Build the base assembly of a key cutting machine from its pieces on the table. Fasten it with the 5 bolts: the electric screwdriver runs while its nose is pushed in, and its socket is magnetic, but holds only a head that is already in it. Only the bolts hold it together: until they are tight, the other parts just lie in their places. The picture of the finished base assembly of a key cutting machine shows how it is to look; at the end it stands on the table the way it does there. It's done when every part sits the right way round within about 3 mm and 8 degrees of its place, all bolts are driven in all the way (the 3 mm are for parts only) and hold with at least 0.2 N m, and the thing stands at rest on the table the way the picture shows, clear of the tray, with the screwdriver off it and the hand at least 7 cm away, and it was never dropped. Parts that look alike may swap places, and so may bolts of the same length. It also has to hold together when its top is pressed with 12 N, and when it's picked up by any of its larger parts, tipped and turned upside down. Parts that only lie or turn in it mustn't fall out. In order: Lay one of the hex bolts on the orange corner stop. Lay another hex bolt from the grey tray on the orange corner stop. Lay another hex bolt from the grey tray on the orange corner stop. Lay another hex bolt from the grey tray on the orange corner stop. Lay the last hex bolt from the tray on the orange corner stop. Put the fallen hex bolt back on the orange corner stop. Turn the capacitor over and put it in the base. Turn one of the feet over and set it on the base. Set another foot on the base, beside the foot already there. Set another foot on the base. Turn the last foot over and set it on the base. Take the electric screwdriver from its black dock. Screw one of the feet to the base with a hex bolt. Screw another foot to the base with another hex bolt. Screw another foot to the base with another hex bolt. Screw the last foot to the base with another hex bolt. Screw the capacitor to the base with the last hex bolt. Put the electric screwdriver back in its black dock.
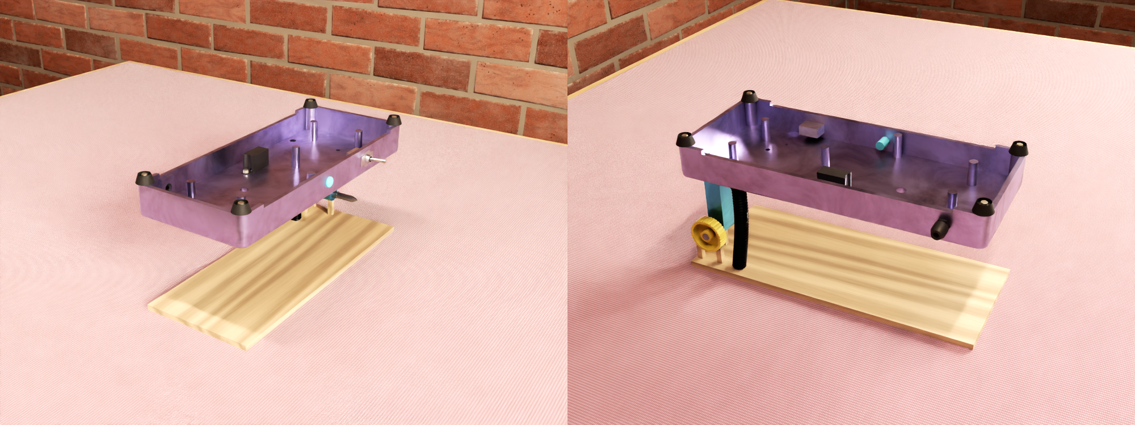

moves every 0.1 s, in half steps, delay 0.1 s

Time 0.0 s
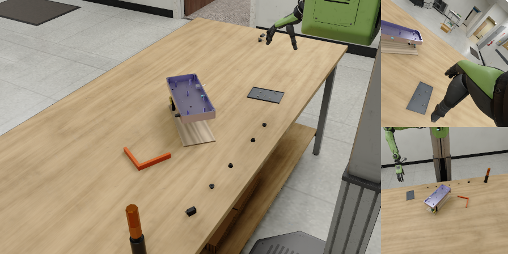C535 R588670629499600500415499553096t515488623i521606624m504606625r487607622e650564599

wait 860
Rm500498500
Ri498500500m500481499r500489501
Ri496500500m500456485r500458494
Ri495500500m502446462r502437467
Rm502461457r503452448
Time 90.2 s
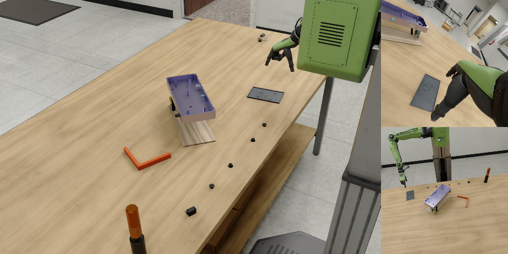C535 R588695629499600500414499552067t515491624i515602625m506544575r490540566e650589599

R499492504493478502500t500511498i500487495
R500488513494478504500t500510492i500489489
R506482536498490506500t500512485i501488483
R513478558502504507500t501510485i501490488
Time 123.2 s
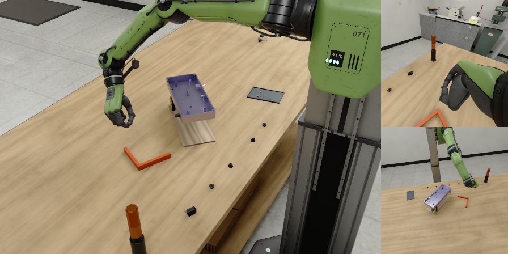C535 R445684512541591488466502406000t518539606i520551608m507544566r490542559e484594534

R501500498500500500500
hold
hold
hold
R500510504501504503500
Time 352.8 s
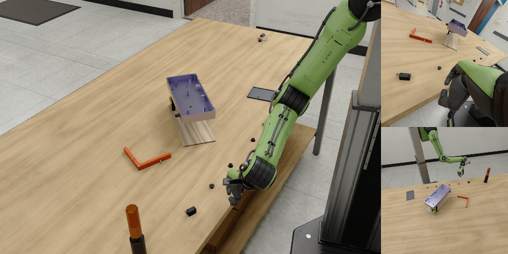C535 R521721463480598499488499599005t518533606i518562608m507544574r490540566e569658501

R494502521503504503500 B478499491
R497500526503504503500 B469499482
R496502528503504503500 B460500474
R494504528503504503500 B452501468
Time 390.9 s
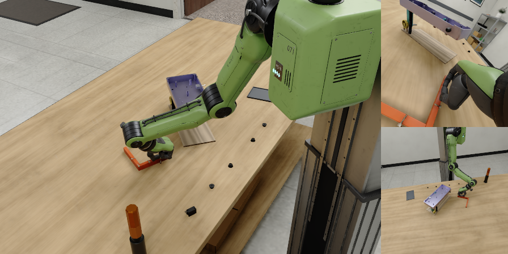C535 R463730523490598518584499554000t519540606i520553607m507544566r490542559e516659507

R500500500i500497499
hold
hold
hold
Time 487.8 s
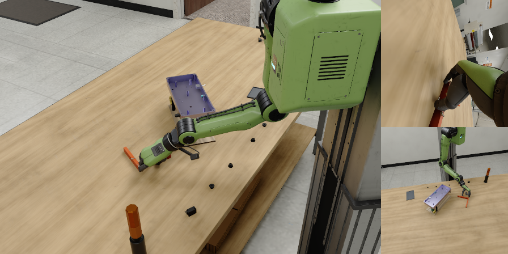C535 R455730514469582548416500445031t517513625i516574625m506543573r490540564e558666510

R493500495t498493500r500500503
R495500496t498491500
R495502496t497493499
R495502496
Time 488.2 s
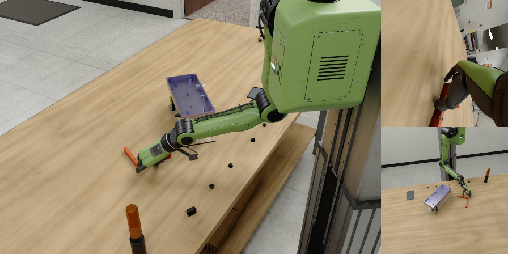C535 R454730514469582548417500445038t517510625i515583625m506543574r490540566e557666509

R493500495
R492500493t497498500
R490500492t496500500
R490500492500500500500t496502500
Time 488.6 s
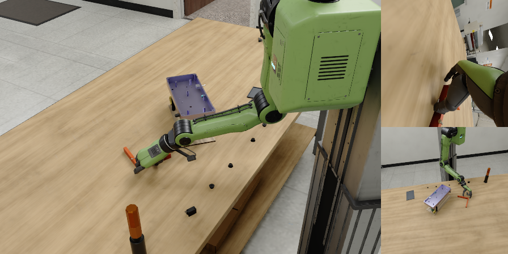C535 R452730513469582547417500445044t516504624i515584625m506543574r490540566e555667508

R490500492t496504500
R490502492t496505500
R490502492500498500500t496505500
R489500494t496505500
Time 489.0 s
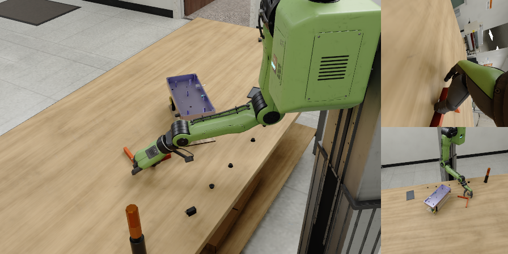C535 R450730511469583547417500445042t515506624i515584625m506543574r490540566e553667507

R488500493t496505500
R488500491
R488500491t496505500
R488500491
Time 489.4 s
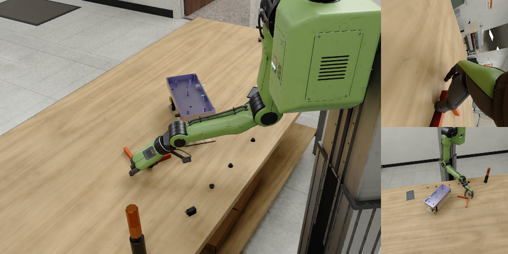C535 R448730510469583547417500445040t515509624i515584625m506543574r490540566e551667506

R488500491t496504500
R490500492
R488500491
R486500491500498500500
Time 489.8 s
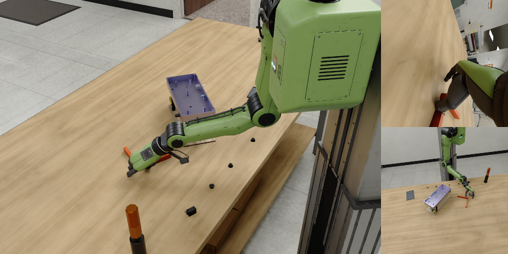C535 R447730509469583547417500444039t515510624i515584625m506543574r490540566e550667505

R488500491
R490500492t495503500
R488500491t495502500
R488500493
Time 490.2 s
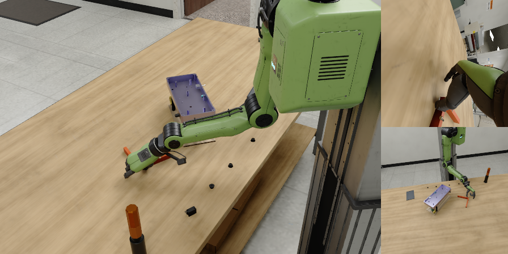C535 R444730507469583546417500444038t515511625i515584625m506543574r490540566e548667503

R488500493
R488500493
R488500493t496502499
R488500491500498500500
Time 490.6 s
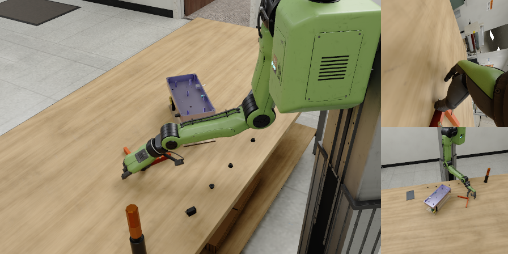C535 R442730506469583546417500444040t516509625i515584625m506543574r490540566e545667502

R486500491
R488500491
R488500491
R488500491
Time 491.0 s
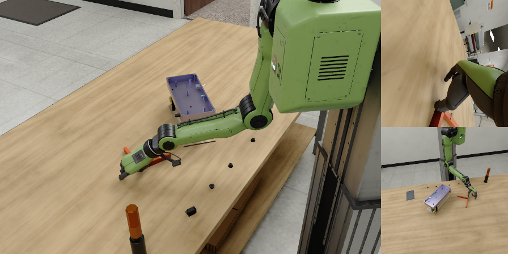C535 R440730505469583546417500444039t516509624i515584625m506543574r490540566e543667501

R488500491
R488500491
R488500491500498500500
R491502490t500501500
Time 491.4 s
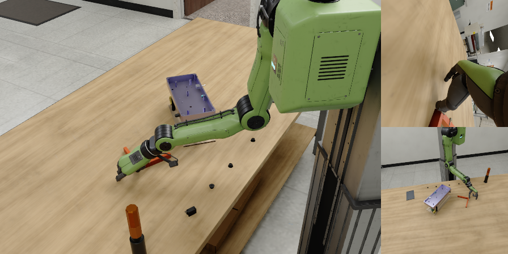C535 R438730504469583545418500443038t512511624i515584625m506543574r490540566e541667500

R491502490t503499501
R490500492
R492500493t502499500
R492500493
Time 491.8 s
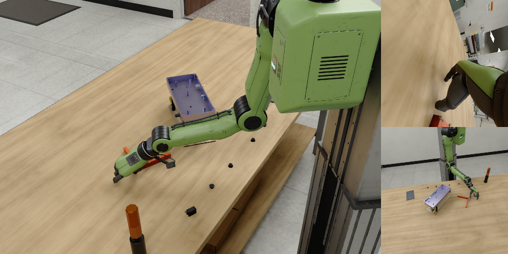C535 R436730502468584545418500442038t515510625i515584625m506543574r490540566e539666499

R491500495498500499500t500499500
R491500495
R493500495
hold
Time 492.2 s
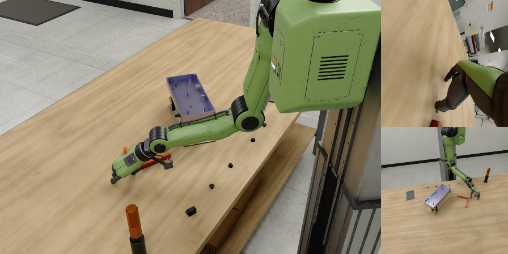C535 R434730501469584544418500443039t515509625i515584625m506543574r490540566e537666498

hold
hold
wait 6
R502492501
R506482500
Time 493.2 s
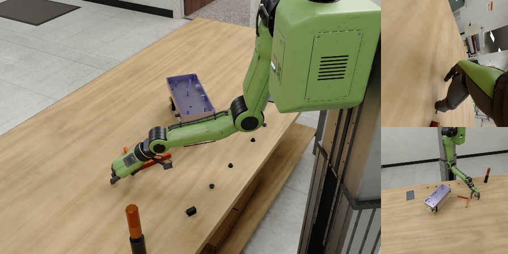C535 R434730501469584544418500442040t515509625i515584625m506543574r490540566e536666498

R508470495
R507460486
R506460483500498500500
R505464487500498500500
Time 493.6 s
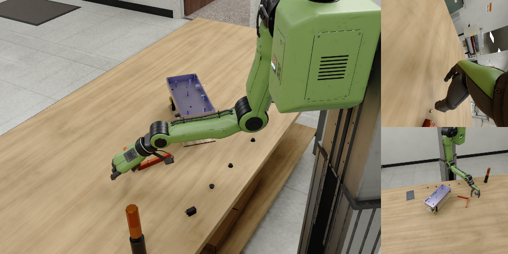C535 R435723499468584544419500442040t515509625i515584625m506543574r490540566e539667498

R504468489
R505474491
R504486495
hold
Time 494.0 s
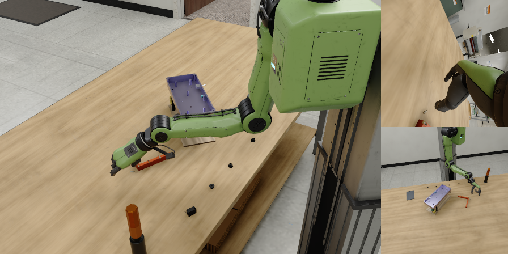C535 R436717497468584543419500441040t515509625i515584625m506543574r490540566e542667497

R500500500500500500500
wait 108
Rt500499500i499503500
Rt500493501i499509501
Rt500485500i500514500
Rt501482498i501514499
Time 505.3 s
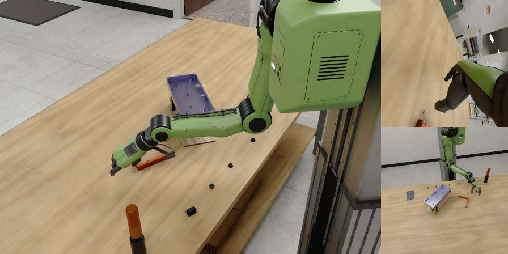C535 R437717497468584543419500441044t515507625i515588626m506543574r490540566e542667497

Rt501487498i501512498
Rt500493498
hold
hold
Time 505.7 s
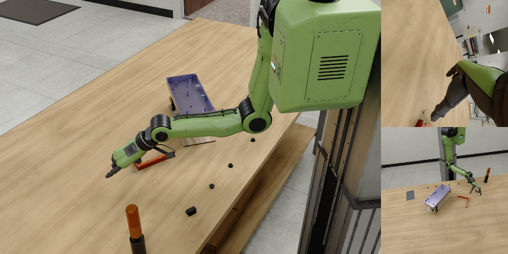C535 R437717497468584543419500441071t515488623i515605624m506543574r490540566e542667497

hold
hold
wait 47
R498494499t500509502i499495501
R498476499t500516502i499488501
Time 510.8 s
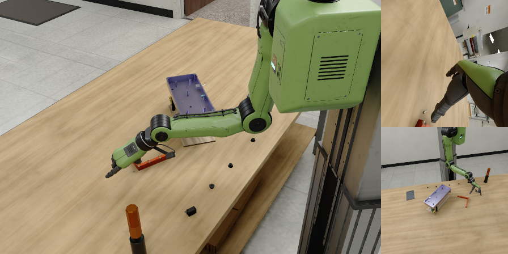C535 R437717497468584543419500441071t515488623i516604624m506543574r490540566e542667497

R496458499i500488500
R493442497500502500500i500492498
R485430499i500490487
R483418500500502500500t500500497i501488483
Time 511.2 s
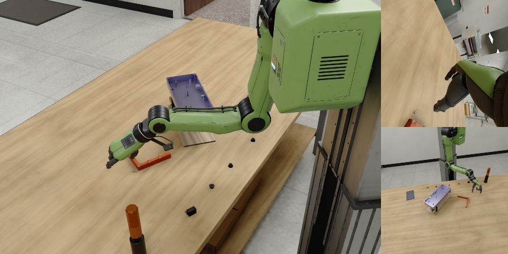C535 R435706496468584544419499442046t515505626i515588624m506543574r490540566e541667497

R485408501500502500500t500505493i501490486
R491402501501502498500t501510485i502491494
R497400501501502498500t500510484i501490498
R504406501500504500500t501510489i501492500
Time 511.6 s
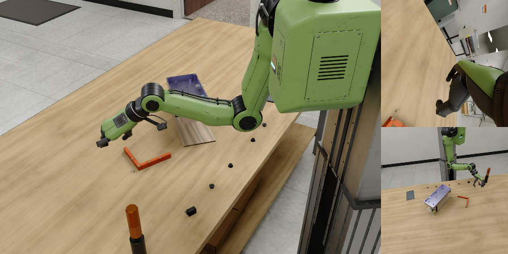C535 R433686496469584545418500443030t516513614i517573608m506543574r490540566e535666498

R507414503t501509495i501495500
R510426502t501511499i500496500
R510438502501502498500t500503500i500498499
R510450502t500503498i501493497m500500498r500500498
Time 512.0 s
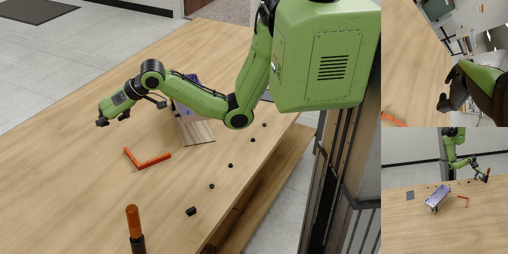C535 R435668496470584545417500445014t517525607i517565608m506543574r490540566e529664498

R510464502500502500500t501509496i503487494m500500497r500500497
R506480502t501514495i502486494m500500497r500500497
Ri501493497m500500497r500500497
Rt500496503i498511506m500500502r500500503
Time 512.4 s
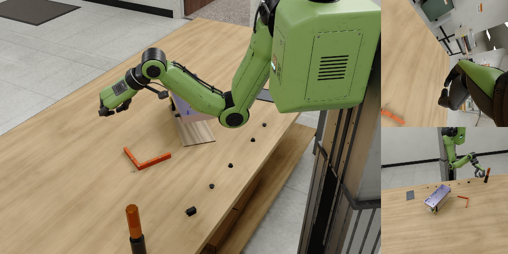C535 R436661497470584546416500446000t518536602i520552602m506543571r490540563e525663499

Rm500500502
Ri498510504m500500502
Rm500500502
hold
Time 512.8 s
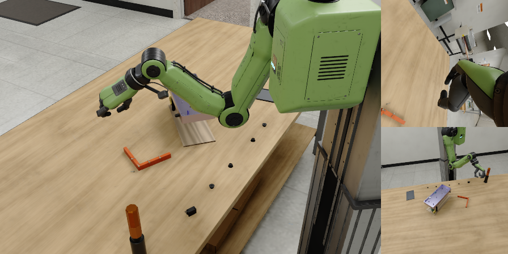C535 R436661497470584546416500446009t517530606i518565608m506543573r490540566e525663499

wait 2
R500500496500498500500 B500500506
R495500485500496500500 B500500517
R490500471498492499500 B500500531
R486500456498488499500 B500500543
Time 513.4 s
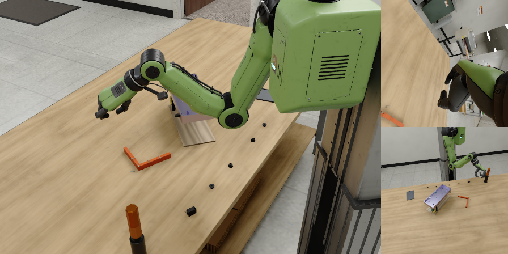C535 R435661493469584544418500443009t517530606i517565608m506543574r490540566e524663496

R487498450498486499500 B500500554
R490498452497488501500 B500500562
R494500459497490501500 B500500569
R497500467498492499500 B500500573
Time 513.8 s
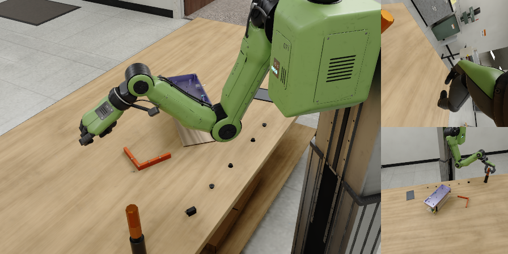C535 R429661465461585536432499427009t517530606i517565608m506543574r490540566e516662479

R501500475498494499500 B500500574
R502500484500496500500 B500500573
R502500494 B500500571
R501500503 B500500566
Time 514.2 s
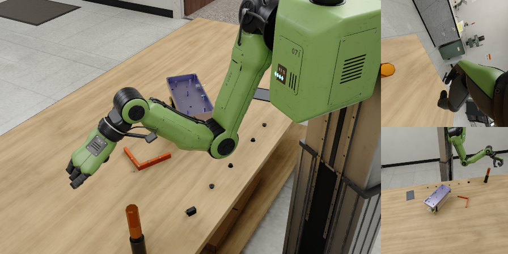C535 R430661421452585521458499409009t517530606i517565608m506543574r490540566e512662461

R500500513500504500500 B500500558
R495500524500508500500 B500500549
R492500533502510501500 B500500537
R487500540501510503500 B500500525
